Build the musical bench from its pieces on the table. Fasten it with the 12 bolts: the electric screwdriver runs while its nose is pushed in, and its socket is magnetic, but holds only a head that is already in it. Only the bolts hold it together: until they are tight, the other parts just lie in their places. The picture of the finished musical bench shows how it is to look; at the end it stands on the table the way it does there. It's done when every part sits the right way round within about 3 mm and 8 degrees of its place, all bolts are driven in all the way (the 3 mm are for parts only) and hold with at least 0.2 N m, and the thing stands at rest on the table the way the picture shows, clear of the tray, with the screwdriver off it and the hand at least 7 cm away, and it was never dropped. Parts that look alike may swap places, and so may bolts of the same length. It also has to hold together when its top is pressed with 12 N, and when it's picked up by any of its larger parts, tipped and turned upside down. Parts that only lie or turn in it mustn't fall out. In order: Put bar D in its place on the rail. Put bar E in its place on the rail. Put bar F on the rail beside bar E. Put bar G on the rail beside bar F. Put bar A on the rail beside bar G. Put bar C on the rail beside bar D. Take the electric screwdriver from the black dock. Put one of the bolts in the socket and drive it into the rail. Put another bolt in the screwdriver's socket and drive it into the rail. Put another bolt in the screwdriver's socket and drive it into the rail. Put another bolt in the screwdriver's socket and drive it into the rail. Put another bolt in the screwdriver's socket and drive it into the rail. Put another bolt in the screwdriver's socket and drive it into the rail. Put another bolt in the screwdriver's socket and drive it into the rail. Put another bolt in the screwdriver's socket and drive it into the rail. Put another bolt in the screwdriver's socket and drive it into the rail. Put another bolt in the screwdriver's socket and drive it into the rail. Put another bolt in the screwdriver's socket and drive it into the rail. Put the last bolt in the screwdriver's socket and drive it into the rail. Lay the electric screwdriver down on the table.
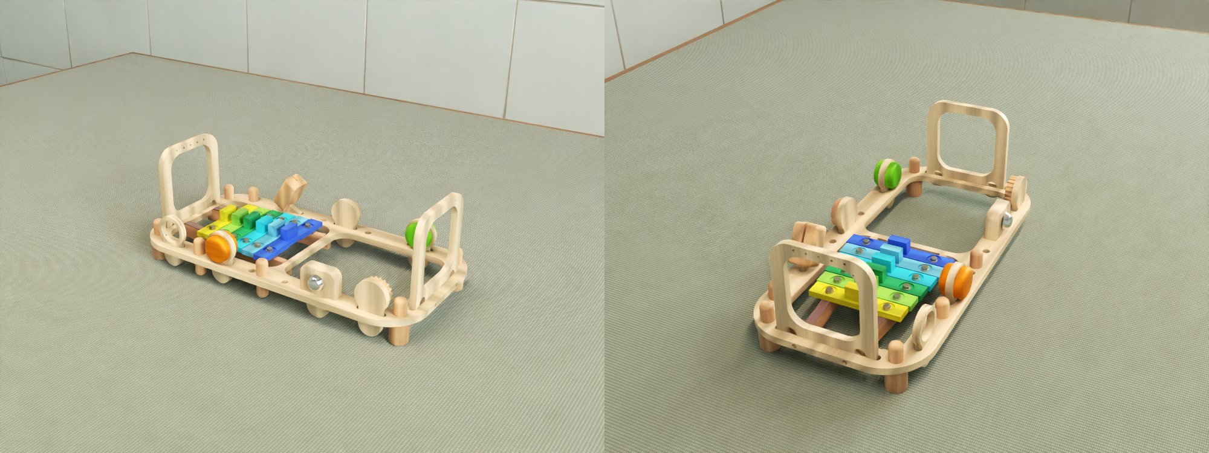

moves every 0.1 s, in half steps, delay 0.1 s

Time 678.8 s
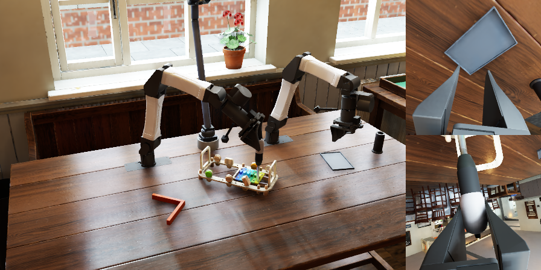C526 R555687618577556468541495591034 L639705666500600505573496569040

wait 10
R425630527
R430622524522504548500
R439606521519502545500
R449588516516502537500
R460566511512502530500
R469548509510502522500
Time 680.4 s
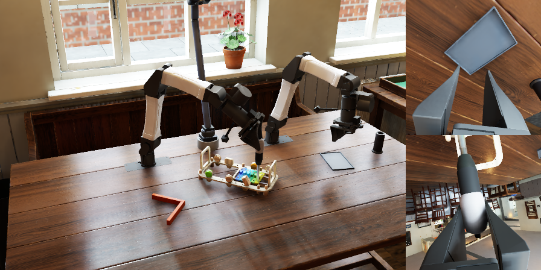C526 R555686618577555468541495591034 L639705666500600505573496569040

R479530506506502515500
R485520500507502509500
R491510490509502504500
R493506481515500502500
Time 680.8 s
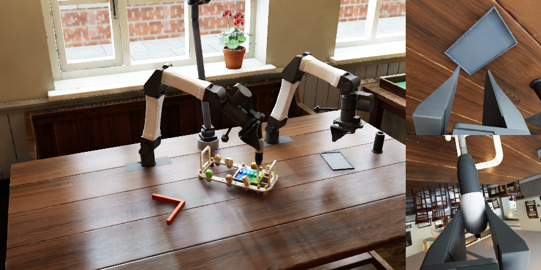C526 R555686617577555469542493591034 L639705666500600505573496569040

R494504471521500500500
R492502463525500499500
R493502460526500497500
R493500458526500497500
